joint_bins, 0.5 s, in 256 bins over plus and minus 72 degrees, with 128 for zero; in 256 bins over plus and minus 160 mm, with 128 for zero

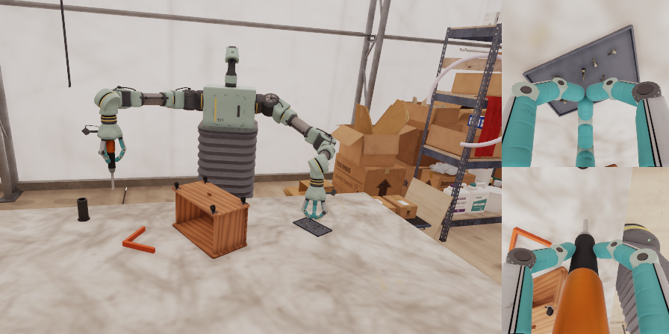R joints 94 55 -88 72 -129 117 -5, 552 -447 265, 0 1 -100, -95 31 0, 22, tips 0 -21 144, 17 9 144, -16 8 144. L joints 49 52 -56 80 -145 95 40, 534 415 40, 12 1 -99, 68 73 9, 4, tips 0 10 133, 9 -5 132, -8 -5 132. Torso joints 393. Base. Camera 1886 92 705, -95 2 -31, 0 100 6

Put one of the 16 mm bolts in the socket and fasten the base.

128 128 128 128 128 128 128 13 128 128 128 128 128 128 128 128 128 127 127 128 126 128 126 128 8 128 128 128 128 128 128 128 128 128 128 128 128 128
